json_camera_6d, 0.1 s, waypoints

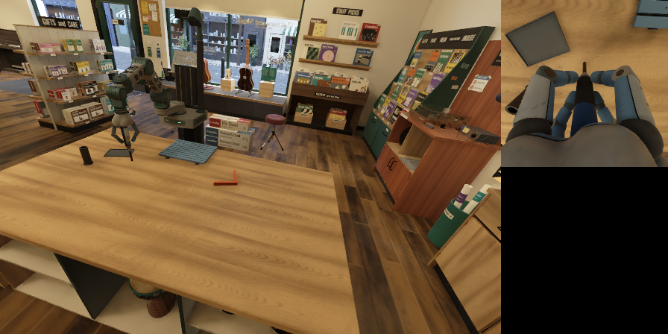R -710 -156 1203, -10 85 51, 57 47 -67, 37, tips 0 -28 157, 28 0 157, 0 28 157, -28 0 157. Base. Camera 695, 10 -85 -51
{"arm": {"position": [-0.710, -0.156, 1.203], "rotation": [0.814, -0.226, 0.535, 0.572, 0.473, -0.670], "gripper": 0.037, "thumb": [0.000, -0.028, 0.157], "index": [0.028, 0.000, 0.157], "middle": [0.000, 0.028, 0.157], "ring": [-0.028, 0.000, 0.157]}, "base": [0.000, 0.000, 0.000]}

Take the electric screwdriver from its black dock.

{"arm": {"position": [-0.710, -0.155, 1.207], "rotation": [0.814, -0.227, 0.535, 0.572, 0.473, -0.670], "gripper": 0.036, "thumb": [0.000, -0.028, 0.157], "index": [0.028, 0.000, 0.157], "middle": [0.000, 0.028, 0.157], "ring": [-0.028, 0.000, 0.157]}, "base": [0.000, 0.000, 0.000]}
